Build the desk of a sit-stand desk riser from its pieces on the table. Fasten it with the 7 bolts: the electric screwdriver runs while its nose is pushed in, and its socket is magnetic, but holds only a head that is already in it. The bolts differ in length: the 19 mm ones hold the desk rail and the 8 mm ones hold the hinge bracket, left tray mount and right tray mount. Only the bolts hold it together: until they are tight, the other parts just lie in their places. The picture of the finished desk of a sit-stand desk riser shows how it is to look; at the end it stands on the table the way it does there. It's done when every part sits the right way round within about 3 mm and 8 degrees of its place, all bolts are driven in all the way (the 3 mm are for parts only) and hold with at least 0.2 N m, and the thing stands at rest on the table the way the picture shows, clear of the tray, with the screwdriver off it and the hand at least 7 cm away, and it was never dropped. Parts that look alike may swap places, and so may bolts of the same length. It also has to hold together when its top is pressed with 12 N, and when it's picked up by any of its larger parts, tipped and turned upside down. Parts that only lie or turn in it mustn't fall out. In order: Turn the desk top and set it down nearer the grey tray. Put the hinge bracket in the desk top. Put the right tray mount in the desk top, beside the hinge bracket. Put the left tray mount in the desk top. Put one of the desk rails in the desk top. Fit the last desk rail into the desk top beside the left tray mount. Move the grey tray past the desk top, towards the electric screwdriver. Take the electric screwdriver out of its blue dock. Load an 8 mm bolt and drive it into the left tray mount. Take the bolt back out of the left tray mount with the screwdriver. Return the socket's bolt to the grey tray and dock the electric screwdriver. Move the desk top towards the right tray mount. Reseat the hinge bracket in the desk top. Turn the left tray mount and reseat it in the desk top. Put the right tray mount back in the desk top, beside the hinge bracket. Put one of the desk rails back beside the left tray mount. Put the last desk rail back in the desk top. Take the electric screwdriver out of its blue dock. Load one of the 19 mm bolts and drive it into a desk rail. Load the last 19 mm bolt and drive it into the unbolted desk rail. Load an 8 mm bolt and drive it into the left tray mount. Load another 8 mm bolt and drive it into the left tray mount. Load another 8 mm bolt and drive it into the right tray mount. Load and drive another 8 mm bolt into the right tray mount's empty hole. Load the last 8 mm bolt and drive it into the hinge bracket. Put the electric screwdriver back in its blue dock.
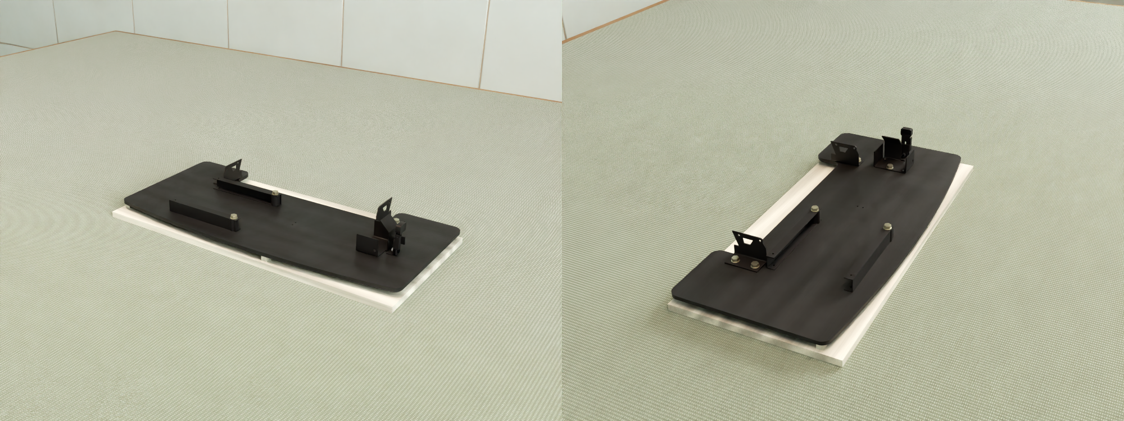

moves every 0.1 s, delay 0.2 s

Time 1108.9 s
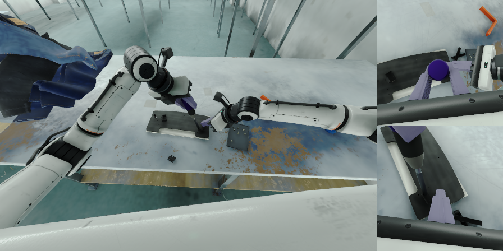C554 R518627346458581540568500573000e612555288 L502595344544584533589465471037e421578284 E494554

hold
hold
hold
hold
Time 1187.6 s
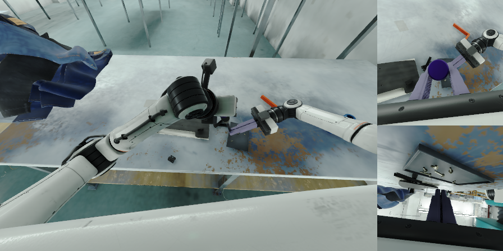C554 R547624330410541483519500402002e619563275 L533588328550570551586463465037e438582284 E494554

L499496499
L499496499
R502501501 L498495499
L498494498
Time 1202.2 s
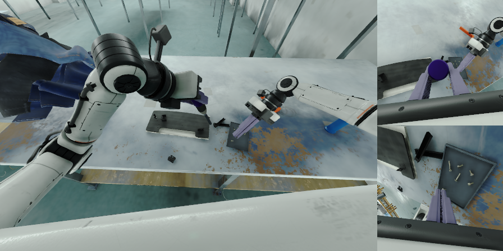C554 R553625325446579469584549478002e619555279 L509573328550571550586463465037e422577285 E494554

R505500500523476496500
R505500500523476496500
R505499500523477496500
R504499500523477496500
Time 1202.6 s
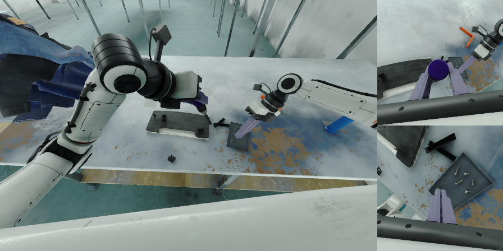C554 R556624325460590481587543522002e623552275 L509573328550571550586463465037e422577285 E494554

R504499500523476496500
R503499500522477496500
R502504501518482497500
R502510500512487498500
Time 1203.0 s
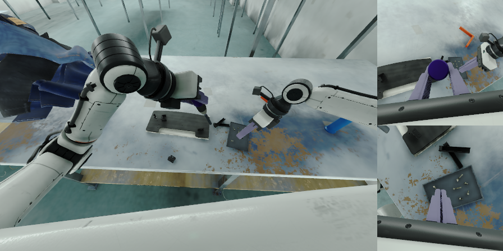C554 R558624325470595505570518569002e628549267 L509573328550571550586463465037e422577285 E494554

R501513500507493499500
R500513500
R500509500
R500506500
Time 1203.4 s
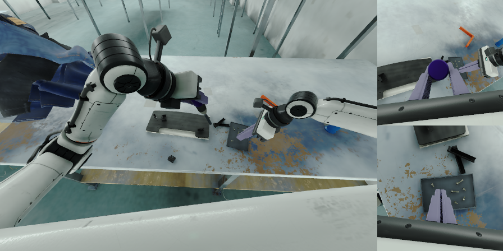C554 R558627325471594518555501584002e631548263 L509573328550571550586463465037e422577285 E494554

R500504500
R500503500
hold
hold
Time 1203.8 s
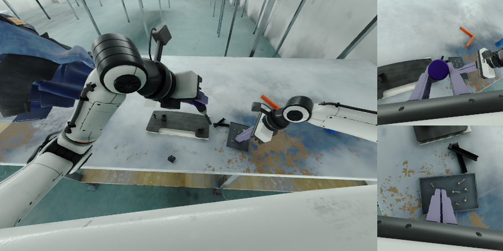C554 R558630325471594519555500584002e630549263 L509573328550571550586463465037e422577285 E494554

R500500500
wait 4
R500500500500500499515
R500500500500500499508
hold
hold
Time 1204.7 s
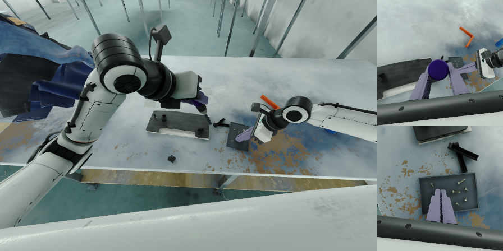C554 R558631326472594519555500584002e630549263 L509573328550571550586463465037e422577285 E494554

hold
hold
hold
R501496499
R503491498500500501507
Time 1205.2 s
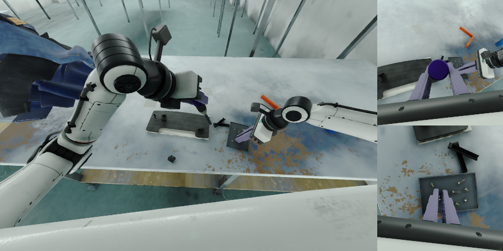C554 R558631326472594519555499584009e630549263 L509573328550571550586463465037e422577285 E494554

R504487498
R505484497500500500515
R505483497
R504485497
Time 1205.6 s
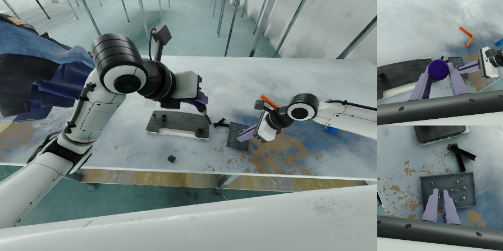C554 R560627325472594519555500584022e631548261 L509573328550571550586463465037e422577285 E494554

R502492498
hold
hold
R500500500
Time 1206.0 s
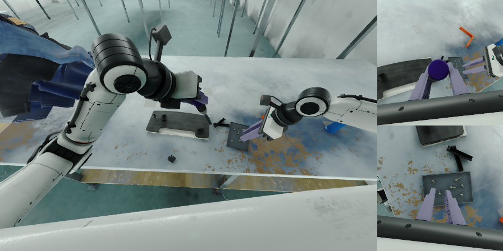C554 R561622324472594519555500584024e632545259 L509573328550571550586463465037e422577285 E494554

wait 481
R500496500
R501489500
R501483500
R500483499
R499487499
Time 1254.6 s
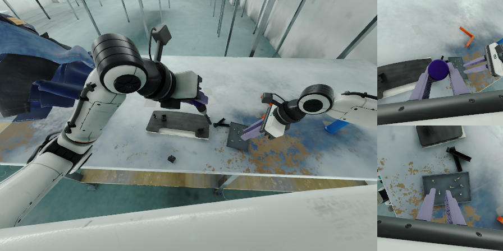C554 R561619324472594519555500584024e632544259 L509573328550571550586463465037e422577285 E494554

R499494500
hold
hold
hold
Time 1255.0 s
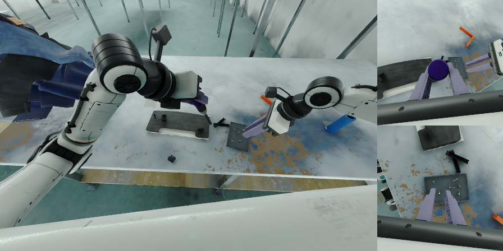C554 R561614324472594519555500584024e633543258 L509573328550571550586463465037e422577285 E494554

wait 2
R500500499 L501500499 B500500497
R502500498 L503500499 B500500492
R506500496500502500500 L506499499500502500500 B500500486
R509500495500503500500 L509498499 B500500480
R510500495500502500500 L510499499500502500500 B500500474
